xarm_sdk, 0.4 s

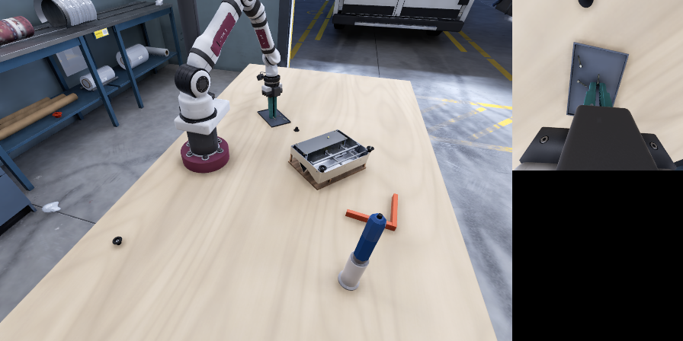R 160 352 16, 8 -6 -99, -66 -75 -1, 6. Camera 400 -648 591, -23 71 -66, 95 30 0
arm.set_servo_cartesian([159.8, 352.5, 16.0, -179.7, -5.9, -41.6])
arm.set_gripper_position(65)

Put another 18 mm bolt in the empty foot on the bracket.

arm.set_servo_cartesian([159.7, 352.4, 31.0, -179.7, -5.9, -41.6])
arm.set_gripper_position(53)
